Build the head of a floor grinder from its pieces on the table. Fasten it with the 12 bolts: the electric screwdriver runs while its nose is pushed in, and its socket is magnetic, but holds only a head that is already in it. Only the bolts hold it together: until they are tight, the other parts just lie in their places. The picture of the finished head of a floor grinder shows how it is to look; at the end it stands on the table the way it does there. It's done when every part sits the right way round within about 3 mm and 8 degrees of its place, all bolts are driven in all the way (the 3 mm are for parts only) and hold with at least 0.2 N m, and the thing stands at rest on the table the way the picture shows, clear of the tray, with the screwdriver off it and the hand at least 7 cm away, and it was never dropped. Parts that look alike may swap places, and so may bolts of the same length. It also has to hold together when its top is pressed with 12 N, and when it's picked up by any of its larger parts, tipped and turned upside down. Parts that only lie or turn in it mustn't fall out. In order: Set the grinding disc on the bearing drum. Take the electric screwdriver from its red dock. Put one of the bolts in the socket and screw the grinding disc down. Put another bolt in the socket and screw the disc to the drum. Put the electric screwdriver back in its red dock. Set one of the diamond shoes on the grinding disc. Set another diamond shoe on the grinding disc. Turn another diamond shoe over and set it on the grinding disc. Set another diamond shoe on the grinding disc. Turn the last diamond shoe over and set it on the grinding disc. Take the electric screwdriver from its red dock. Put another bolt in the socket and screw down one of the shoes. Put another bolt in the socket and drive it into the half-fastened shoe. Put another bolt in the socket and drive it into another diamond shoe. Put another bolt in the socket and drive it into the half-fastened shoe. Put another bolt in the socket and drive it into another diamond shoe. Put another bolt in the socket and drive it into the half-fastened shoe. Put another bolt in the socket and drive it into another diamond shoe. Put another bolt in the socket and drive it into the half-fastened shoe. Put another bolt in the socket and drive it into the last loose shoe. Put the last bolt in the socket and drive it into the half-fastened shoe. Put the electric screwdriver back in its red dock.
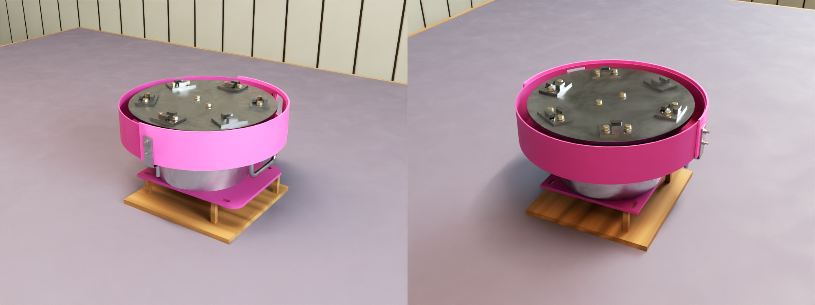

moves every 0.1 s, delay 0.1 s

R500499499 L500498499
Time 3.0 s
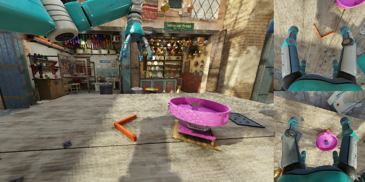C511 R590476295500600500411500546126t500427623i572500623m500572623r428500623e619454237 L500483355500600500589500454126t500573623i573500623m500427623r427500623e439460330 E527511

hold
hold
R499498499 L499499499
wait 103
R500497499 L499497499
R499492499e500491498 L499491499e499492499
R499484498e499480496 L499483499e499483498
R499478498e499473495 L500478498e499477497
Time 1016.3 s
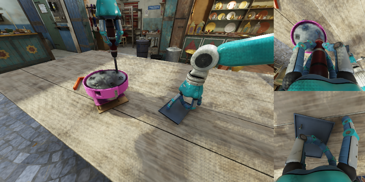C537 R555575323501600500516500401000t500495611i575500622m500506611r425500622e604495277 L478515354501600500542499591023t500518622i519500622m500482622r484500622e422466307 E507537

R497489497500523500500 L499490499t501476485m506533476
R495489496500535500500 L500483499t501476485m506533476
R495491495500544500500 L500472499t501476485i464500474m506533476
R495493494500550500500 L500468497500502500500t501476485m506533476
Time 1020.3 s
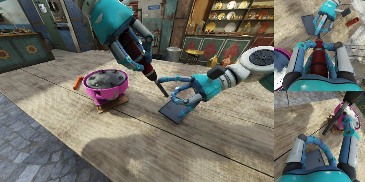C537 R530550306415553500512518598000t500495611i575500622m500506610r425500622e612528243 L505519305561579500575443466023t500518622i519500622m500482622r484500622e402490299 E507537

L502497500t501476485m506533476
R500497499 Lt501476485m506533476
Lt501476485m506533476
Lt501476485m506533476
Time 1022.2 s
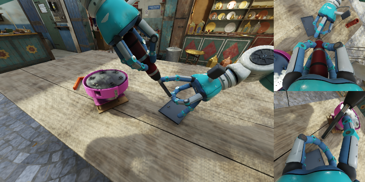C537 R530550306415553500512518598000t500495611i575500622m500506610r425500622e612528243 L507519305561579500575443466023t500518622i519500622m500482622r484500622e404490299 E507537

L501499499t501476485m506533476
L501498500t501476485m506533476
Lt501476485m506533476
Lt501476485m506533476
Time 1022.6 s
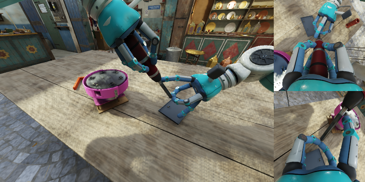C537 R530550306415553500512518598000t500495611i575500622m500506611r425500622e612528243 L508520306561579500575443466023t500518622i519500622m500482622r484500622e405491299 E507537

L500497500t501476485m506533476
L501497501t501476485m506533476
Lt501476485m506533476
L500497500t501476485m506533476
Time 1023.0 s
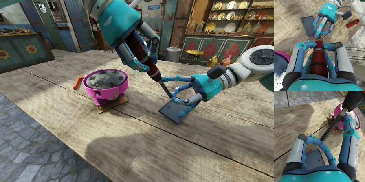C537 R530550306415553500512518598000t500495611i575500622m500506611r425500622e612528243 L508520306561579500575443466023t500518622i519500622m500482622r484500622e405491300 E507537

Lt501476485m506533476
Lt501476485m506533476
Lt501476485m506533476
Lt501476485m506533476
Lt501476485m506533476
Lt501476485m506533476
Lt501476485m506533476
Lt501476485m506533476
Lt501476486m506533476
Lt501476486m506533476
Lt501476485m506533476
L500498498t501476485m506533476
L500498497t501476485m506533476
Lt501476485m506533476
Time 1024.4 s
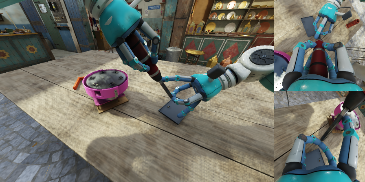C537 R530550306415553500512518598000t500495611i575500622m500506611r425500622e612528243 L508520306561579500575443466023t500519622i519500622m500482622r484500622e405491300 E507537

L501498499t501476485m506533476
L501498500t501476485m506533476
Lt501476485m506533476
Lt501476485m506533476
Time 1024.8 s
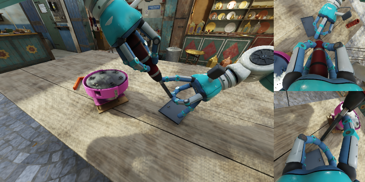C537 R530550306415553500512518598000t500495611i575500622m500506611r425500622e612528243 L509520306561579500575443466023t500519622i519500622m500482622r484500622e405491300 E507537

Lt501476485m506533476
Lt501476485m506533476
Lt501476485m506533476
Lt501476485m506533476
Lt501476485m506533476
Lt501476485m506533476
Lt501476485m506533476
Lt501476485m506533476
Lt501476485m506533476
L500498499499497500500t501476485m506533476
L500498499495493500500t501476485m506533476
L500498499489487500500t501476485m506533476
L500498500484479500500t501476485m506533476r531500478
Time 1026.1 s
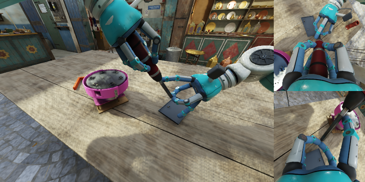C537 R530550306415553500512518598000t500495611i575500622m500506611r425500622e612528243 L509520306561579500576442472023t500519622i519500622m500482622r484500622e405491300 E507537

L500498500480474500500t501476485m506533476
L500498499478472499500t501476485m506533476
L500498499478472500500t501476485m506533476
L501498499479472500500t501476485m506533476
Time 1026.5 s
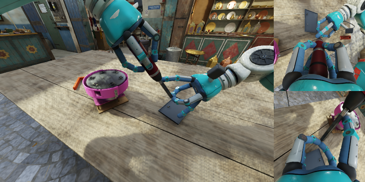C537 R530550306415553500512518598000t500495611i575500622m500506611r425500622e612528243 L509520306561579499578440518023t500519622i519500622m500482622r484500622e406494299 E507537

L501498500480473500500t501476485m506533476e501503499
L500498499480474500500t501476485i465500475m506533476
L500498500487483500500t501476485m506533476
L500498499500499500500t501476485i464500474m506533476
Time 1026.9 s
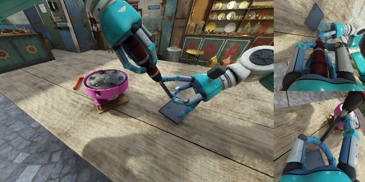C537 R530550306415553500512518598000t500495610i575500622m500506611r425500622e612528243 L509520306561579499560454565023t500519622i519500622m500482622r484500622e406496298 E507537

L501498499503503500500t501476485m506533476
L500497499497495500500t501476485m506533476r531500479
L500497499495493500500t501476485m506533476
L500498499500500500500t501476485m506533476
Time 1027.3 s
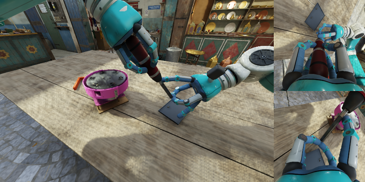C537 R530550306415553500512518598000t500495610i575500622m500506611r425500622e612528243 L509520306561579500557456569023t500519622i519500622m500482622r484500622e406496298 E507537

L500498499503504500500t501476485m506533476
Lt501476485m506533476
Lt501476485m506533476
Lt501476485m506533476
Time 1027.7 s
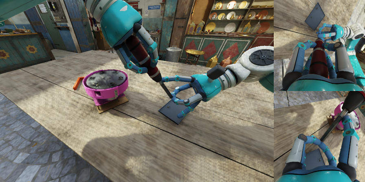C537 R530550306415553500512518598000t500495610i575500622m500506611r425500622e612528243 L509520306561579499558456568023t500519622i519500622m500482622r484500622e407496298 E507537

Lt501476485m506533476
Lt501476485m506533476
Lt501476485m506533476
Lt501476485m506533476
Lt501476485m506533476
Rm500489491 Lt501476485m506533476
Lt501476485m506533476
Lt501476485m506533476
Lt501476485m506533476
L499497499t501475485m506533476
L498497499499499500500t501475485m506533476
L499497500494492500500t501476485m506533476
L500497500488483500500t501476485m506533476
L500496500483477500500t501476485m506533476
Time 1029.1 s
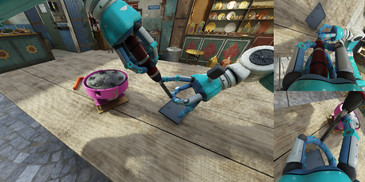C537 R530550306415553500512518598000t500495610i575500622m500506611r425500622e612528243 L509520307561579499552461576023t500519622i519500622m500482622r484500622e406497298 E507537

L500496499482477500500t501475485m506533476
L500498499492490500500t501475485m506533477
L500499499503504500500t501475485m506533476
L501499500504504500500t501475485m506533476
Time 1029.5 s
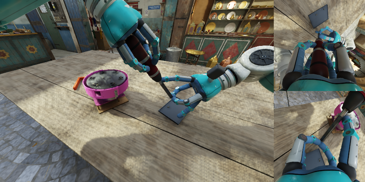C537 R530550306415553500512518598000t500495610i575500622m500506611r425500622e612528243 L509520307561579499533475591023t500519622i519500622m500482622r484500622e407498298 E507537

L501499499499499500500t501475485m506533477
L500499499498497500500t501475485m506533477
Lt501475484m506533476
L500498499t501475484m506533476
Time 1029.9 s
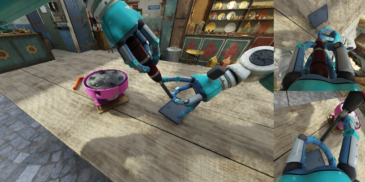C537 R530550306415553500512518598000t500495610i575500622m500506611r425500622e612528243 L509520307561579499533475591023t500519622i519500622m500482622r484500622e407499298 E507537

Lt501475484m506533476
Lt501475484m506533476
Lt501475484m506533476
Lt501475484m506533476
Lt501475484m506533476
Lt501475484m506533476
Lt501475484m506533476
Lt501475484m506533476r531501479
Lt501475484m506533476r531501479
Lt501475484m506533476r531501479
Lt501475484m506533476r531501479
Lt501475484m506533476r531501479
Lt501475484m506533476r531501479
Lt501475484m506533477r531501479
Lt501475484m506533477r531501479
Lt501475484i464501474m506533477r531501479
Lt501475484i464501474m506533477r531501479
Lt501475484i464501474m506533477r531501479
Lt501475484i464501474m506533477r531501479
Lt501475484i464501474m506533477r531501479
Lt501475484i464501474m506533477r531501479
Rt500506495m500490492 Lt501475484i464501474m506533477r531501479
Rt500502498m500496497 Lt501475484i464501474m506533477r531501479
Rt500499500m500501500 Lt501475484i464501474m506533477r531501479
Rt500498500m500502500 Lt501475484i464501474m506533477r531501479
